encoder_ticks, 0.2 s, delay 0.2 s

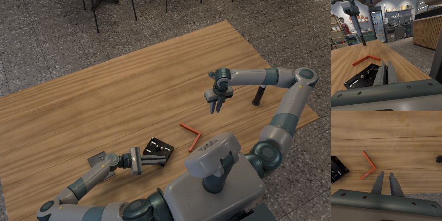R joints 93 64 -96 127 89 -87 -108, 473 -329 177, 0 0 -100, -17 -98 0, 21. L joints 45 48 -82 111 -46 40 -93, 387 10 72, -27 -93 -26, -96 28 -2, 8. Torso joints 692. Base. Camera -162 278 1403, 50 -26 -83, -45 -90 1
3111,2779,956,3490,3065,1061,825,21,2564,2591,1117,3315,1528,2498,991,8,692,0,0,2048

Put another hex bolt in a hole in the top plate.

3111,2779,956,3490,3065,1061,825,21,2487,2573,1185,3258,1613,2563,883,0,692,0,0,2048
